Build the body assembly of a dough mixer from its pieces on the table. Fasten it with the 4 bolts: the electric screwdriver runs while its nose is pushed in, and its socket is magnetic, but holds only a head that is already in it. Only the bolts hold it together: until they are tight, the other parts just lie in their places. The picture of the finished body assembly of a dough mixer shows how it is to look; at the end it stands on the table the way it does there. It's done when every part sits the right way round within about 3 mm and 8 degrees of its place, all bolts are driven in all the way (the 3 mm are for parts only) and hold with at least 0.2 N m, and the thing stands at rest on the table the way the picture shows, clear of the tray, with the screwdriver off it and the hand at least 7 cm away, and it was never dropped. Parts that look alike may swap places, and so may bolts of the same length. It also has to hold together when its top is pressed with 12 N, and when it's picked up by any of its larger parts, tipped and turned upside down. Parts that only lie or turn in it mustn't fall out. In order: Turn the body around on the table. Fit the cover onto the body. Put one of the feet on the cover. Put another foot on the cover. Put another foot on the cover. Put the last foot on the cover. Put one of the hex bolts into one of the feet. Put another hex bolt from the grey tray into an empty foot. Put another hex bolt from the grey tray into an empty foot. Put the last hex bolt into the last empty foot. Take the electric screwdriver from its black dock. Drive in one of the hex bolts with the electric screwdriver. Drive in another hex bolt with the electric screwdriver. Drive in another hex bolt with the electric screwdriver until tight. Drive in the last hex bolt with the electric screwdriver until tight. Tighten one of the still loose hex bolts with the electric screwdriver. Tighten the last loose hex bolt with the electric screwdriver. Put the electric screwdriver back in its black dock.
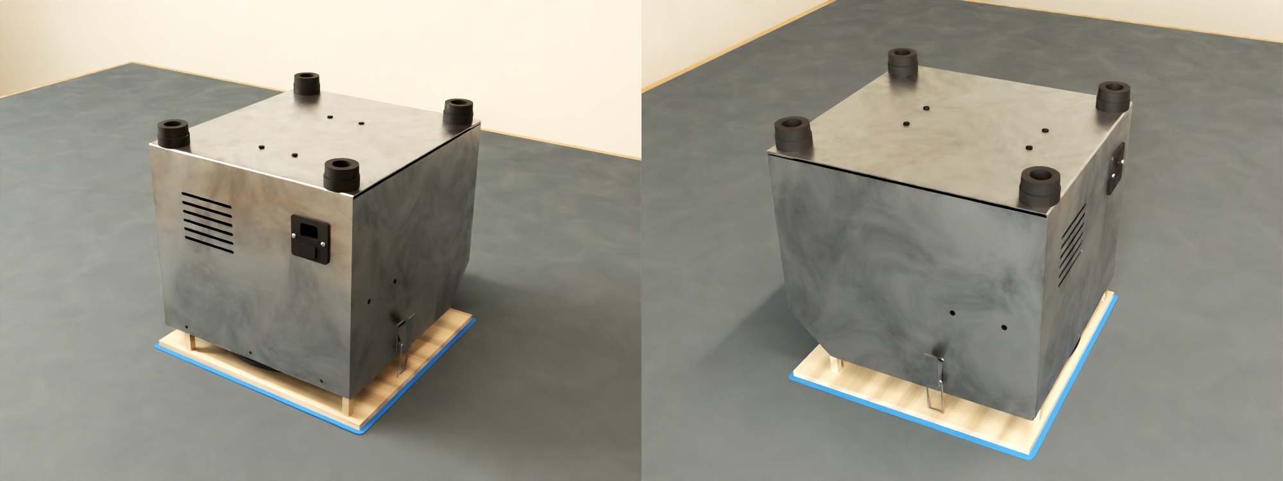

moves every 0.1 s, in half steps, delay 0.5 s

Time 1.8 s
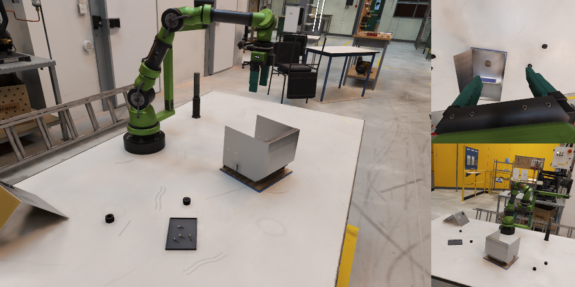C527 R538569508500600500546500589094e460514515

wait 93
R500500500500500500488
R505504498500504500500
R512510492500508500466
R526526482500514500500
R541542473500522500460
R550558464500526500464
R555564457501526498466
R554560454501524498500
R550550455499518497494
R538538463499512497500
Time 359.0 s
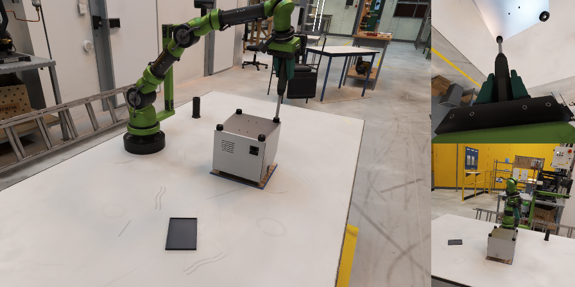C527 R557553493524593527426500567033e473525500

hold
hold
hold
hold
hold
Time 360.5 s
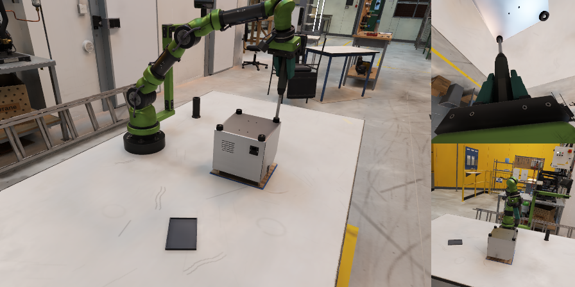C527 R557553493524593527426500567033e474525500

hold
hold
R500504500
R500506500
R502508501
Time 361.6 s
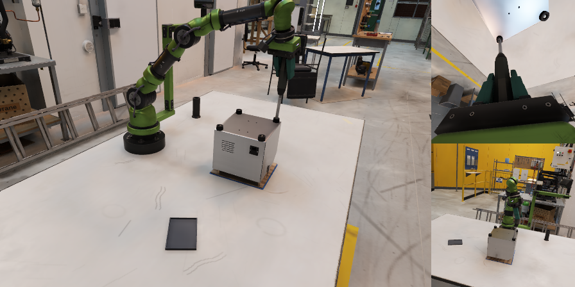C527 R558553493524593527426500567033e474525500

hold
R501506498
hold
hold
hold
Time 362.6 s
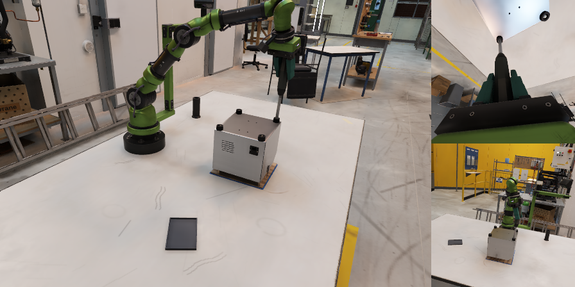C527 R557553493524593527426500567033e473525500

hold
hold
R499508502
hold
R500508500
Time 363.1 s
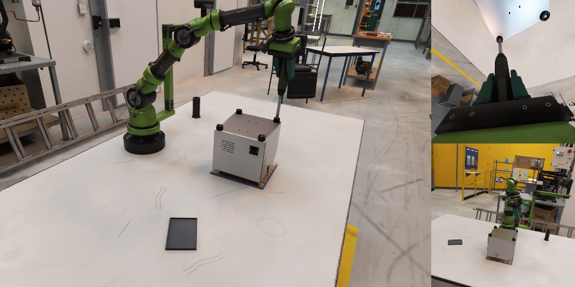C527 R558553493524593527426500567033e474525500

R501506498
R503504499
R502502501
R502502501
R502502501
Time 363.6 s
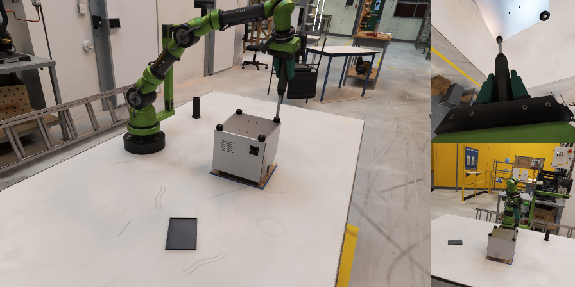C527 R557553493524593527426500567033e473525501

R500502500
hold
hold
hold
hold
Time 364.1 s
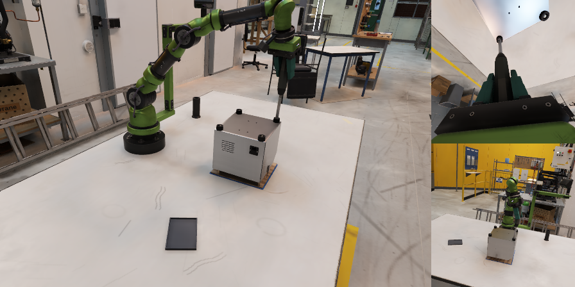C527 R558553493524593527426500567033e474525500

hold
hold
R502504501
hold
R502506501
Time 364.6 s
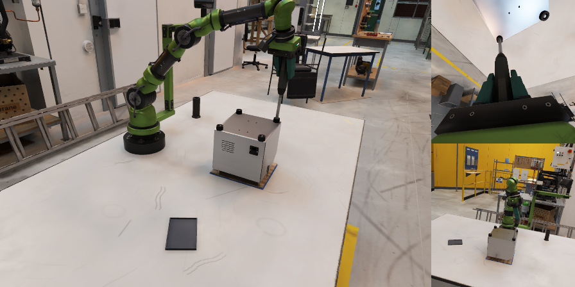C527 R558553493524593527426500567033e474525500

hold
R500506500
R499506502e494498493
hold
R499506502
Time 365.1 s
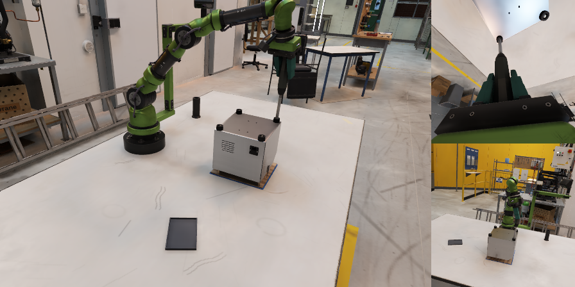C527 R558553493524593527426500567033e474525500

R499508502
hold
R501506498
R499506497
R501508496
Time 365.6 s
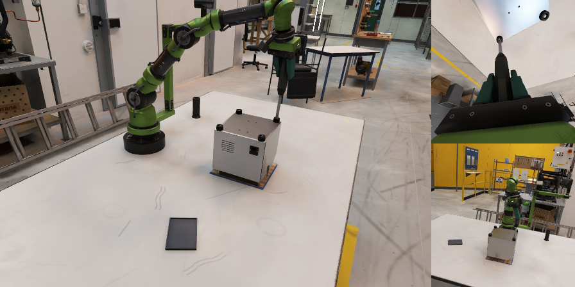C527 R558553494524593527426500567033e473525500

hold
hold
R503506499
R504506500
R504508501
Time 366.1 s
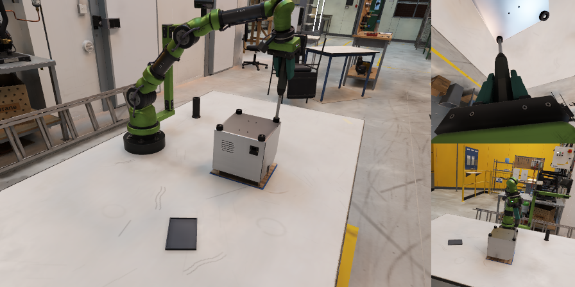C527 R557553493524593527426500567033e473525500

R503508503
hold
R501506503
hold
R499506502
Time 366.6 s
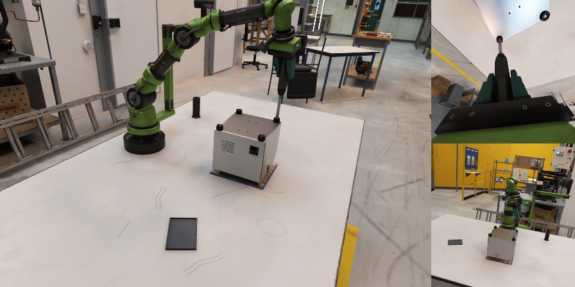C527 R558553493524593527426500567033e474525499

hold
R501506498
hold
R503504497
R503502499
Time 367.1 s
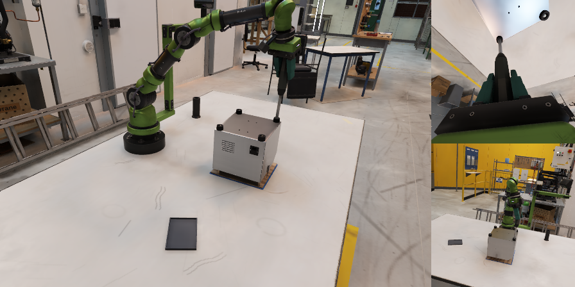C527 R558553494524593527426500567033e473525500

R501502498
R500500500
hold
hold
hold
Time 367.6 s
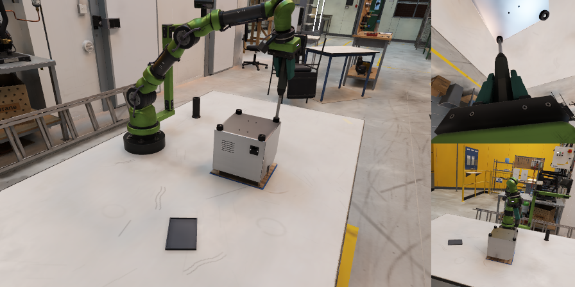C527 R558553494524593527426499567033e474525499

hold
hold
hold
hold
R501504498
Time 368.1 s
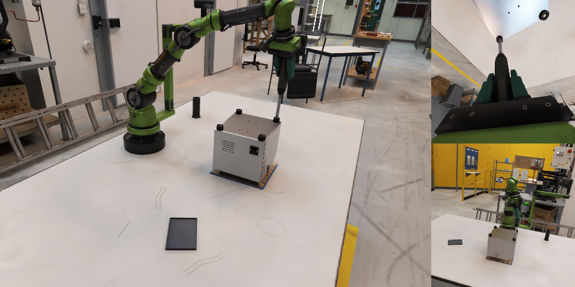C527 R558553494524593527426499567033e474525499

hold
R501506498
hold
R501506498
R501508498
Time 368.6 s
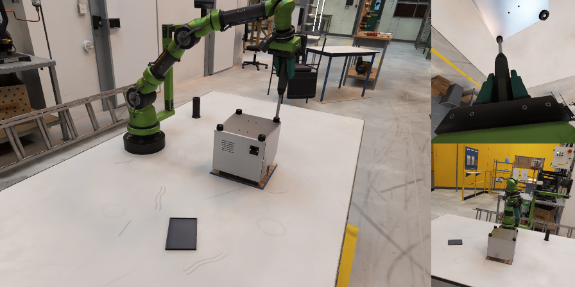C527 R558553494524593527426499567033e474525499

hold
hold
hold
hold
R499506497
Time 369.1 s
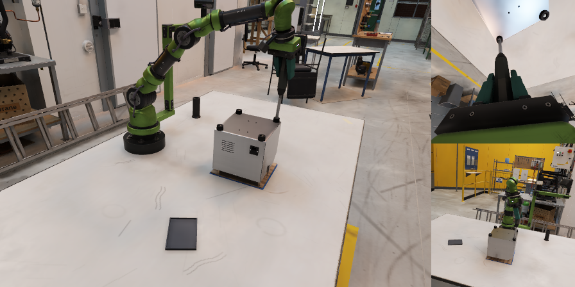C527 R558553494524593527426499567033e474525499

hold
hold
R501508496
hold
hold
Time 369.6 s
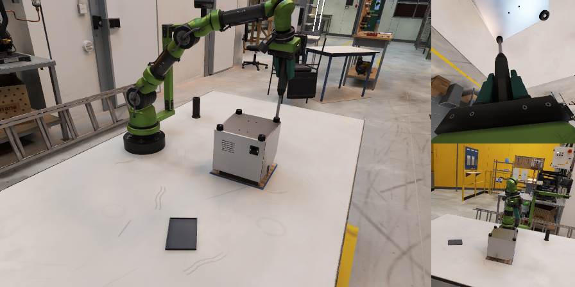C527 R558553493524593528426499567033e473525499

R503506497
hold
R503508499
R502508501
hold
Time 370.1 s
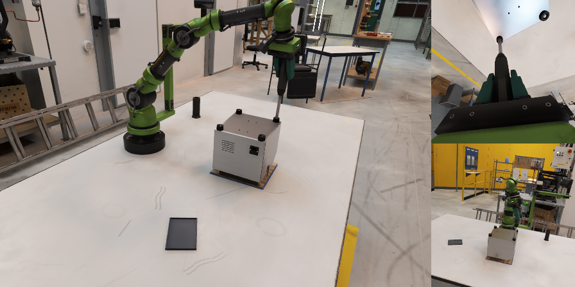C527 R557553493524593528426499567033e473525499

hold
hold
R500506500
R501506498
hold
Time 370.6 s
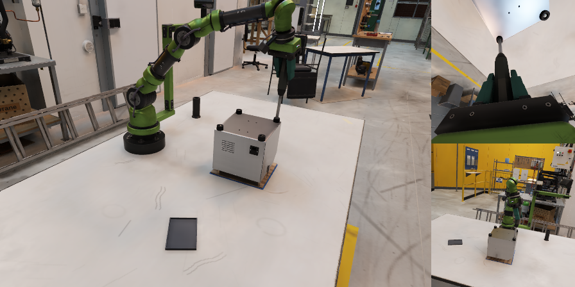C527 R558554493524593527426499567033e474525499

hold
R501504498
R501502498
R503500499
hold
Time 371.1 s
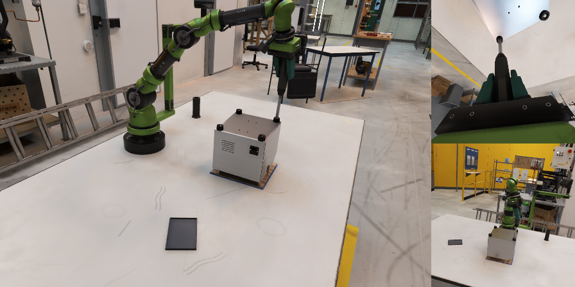C527 R558553493524593527426499567033e473525499

hold
hold
hold
hold
hold
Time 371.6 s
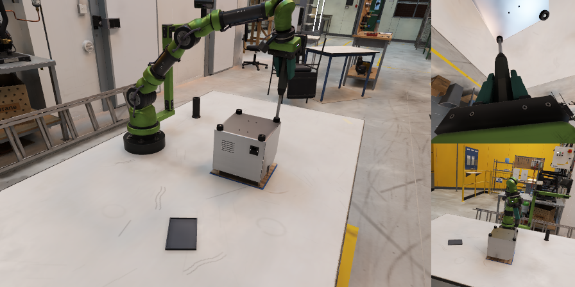C527 R558553493524593528426499567033e474526499

hold
R500500500
R500496500
R499494502
R499492502
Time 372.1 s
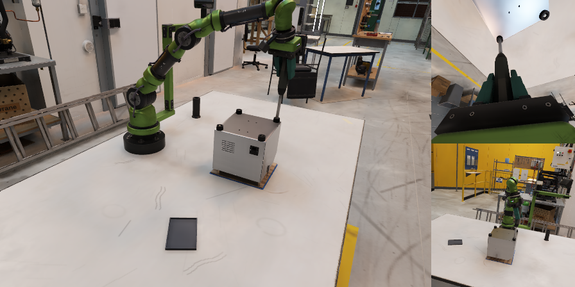C527 R558553493524593527426499567033e474526499

hold
R498494499
hold
hold
hold
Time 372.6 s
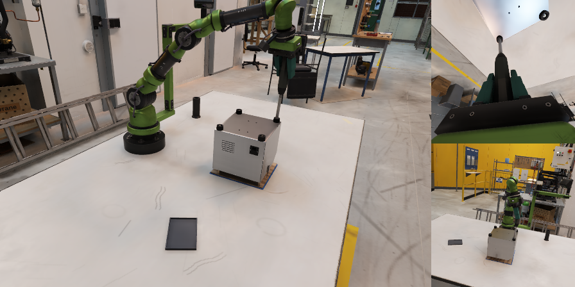C527 R558552493524593527426499567033e474526499

hold
hold
hold
hold
hold
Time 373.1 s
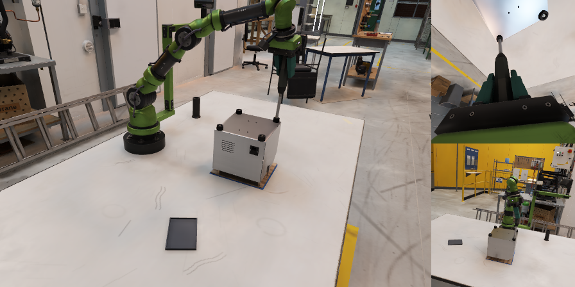C527 R558552493524593527426500567033e474526499

hold
hold
hold
hold
hold
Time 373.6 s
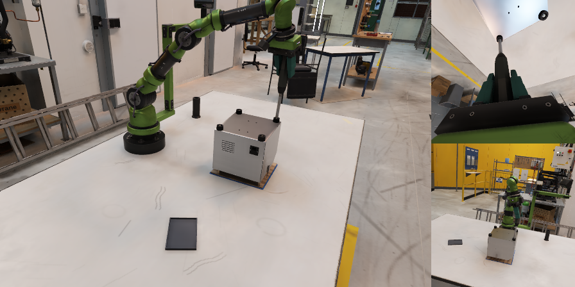C527 R558552493524593527426500567033e474526499

hold
hold
R501500498
hold
R501500498
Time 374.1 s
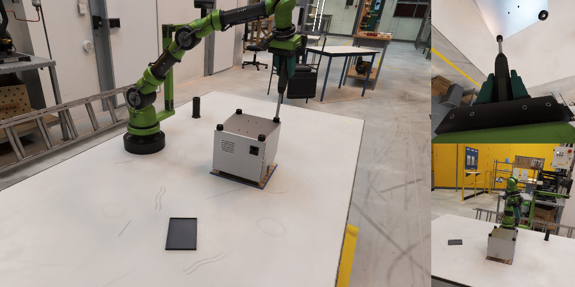C527 R558552493524593527426500567033e474526499

R500502500
hold
R498502499
hold
R498502499
hold
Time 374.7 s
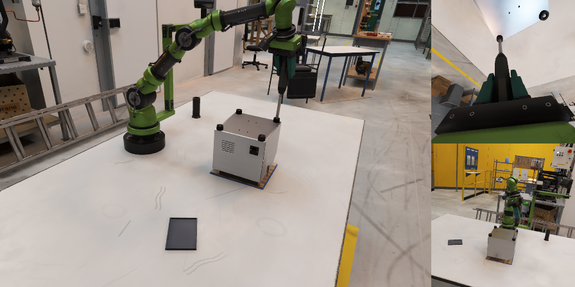C527 R558552493524593527426500567033e475526499

R500504500
hold
hold
hold
hold
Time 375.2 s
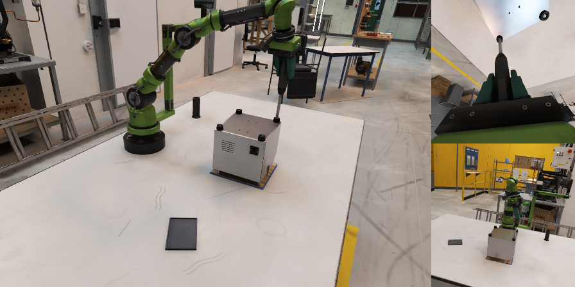C527 R558553493524593527426500567033e474525499

hold
hold
hold
hold
R500506500
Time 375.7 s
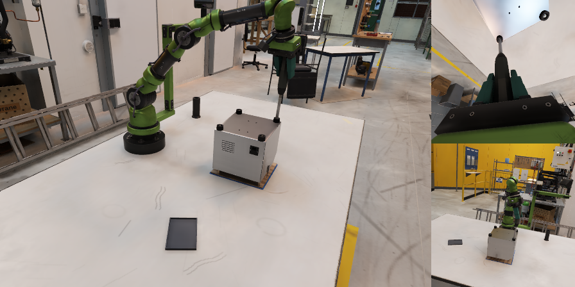C527 R558553493524593527426500567033e474525499

R500508500
R500508500
hold
R500508500
hold
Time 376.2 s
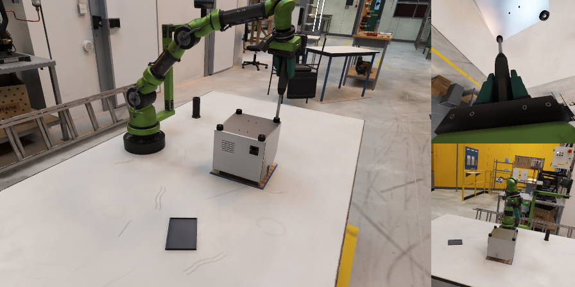C527 R558553493524593527426500567033e474525500

hold
hold
hold
R500508500
hold
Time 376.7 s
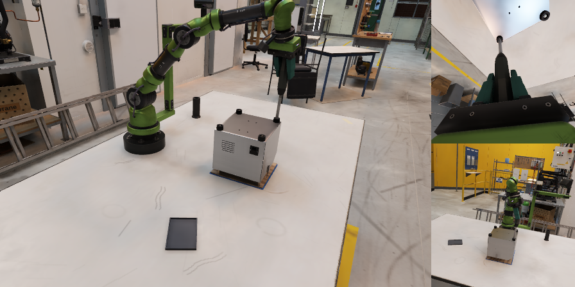C527 R558553493524593527426500567033e473525500

hold
R500508500
hold
hold
hold
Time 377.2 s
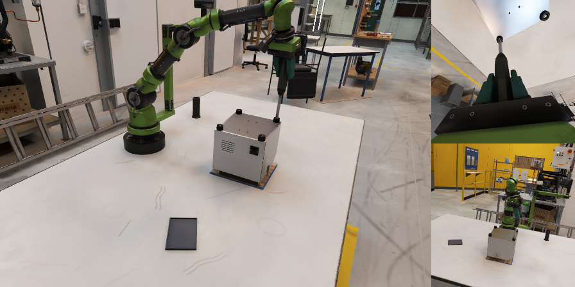C527 R557553493524593527426500567033e473525500

hold
hold
hold
hold
hold
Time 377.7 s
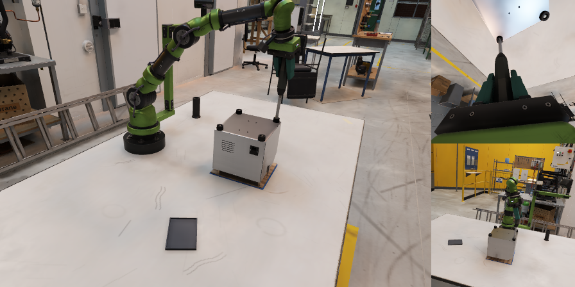C527 R557553493524593527426500567033e473525500

hold
R502510501
R502508501
R502504501
R500502500
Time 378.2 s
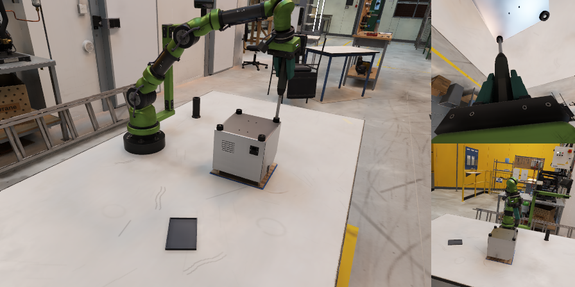C527 R557553493524593527426500567033e473525500

R500502500
hold
hold
hold
hold
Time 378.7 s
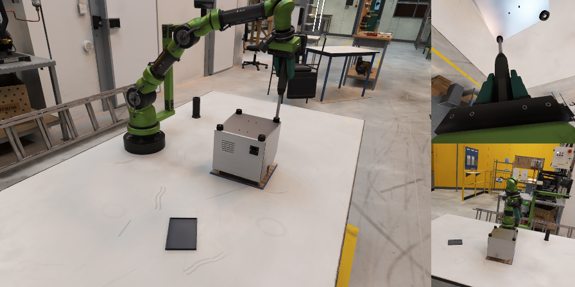C527 R558553493524593527426500567033e473525500

hold
hold
hold
hold
hold
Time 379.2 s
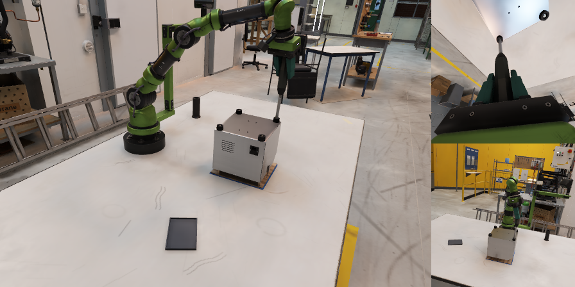C527 R558553493524593527426500567033e473525500

hold
R500506500
R500508500
R502508501
R502508501
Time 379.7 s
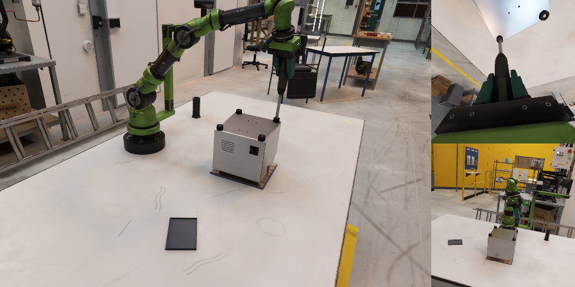C527 R558553493524593527426500567033e473525500

hold
R500508500
hold
hold
hold
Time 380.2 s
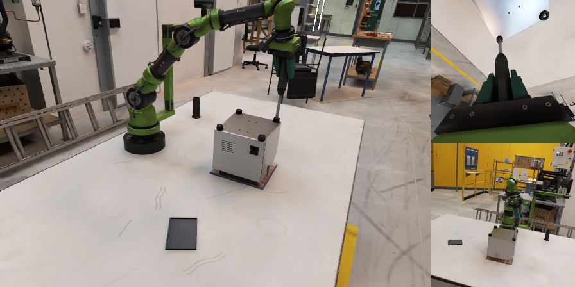C527 R558553494524593527426500567033e473525500

R501508498
R501508498
hold
hold
R503508499
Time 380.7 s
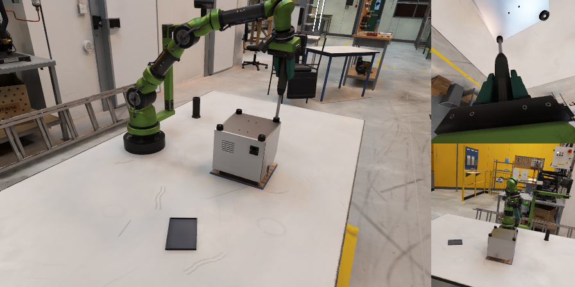C527 R557553494524593527426500567033e473525500

hold
hold
R502508501
hold
R501508503
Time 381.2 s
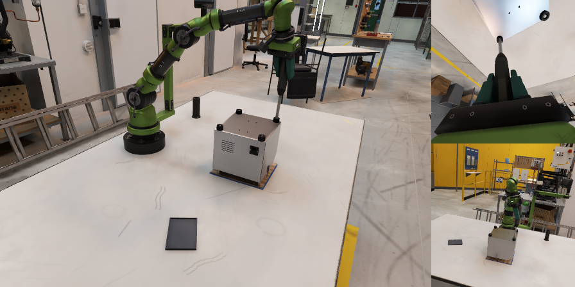C527 R558553493524593527426500567033e473525500

hold
R499508502
hold
R501508498
hold
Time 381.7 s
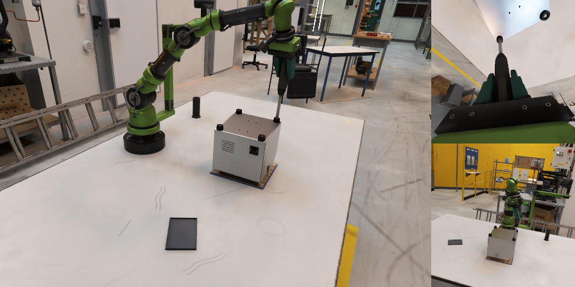C527 R558553493524593527426500567033e474525500

R503504499
R503502499
R502502501
R500502500
hold
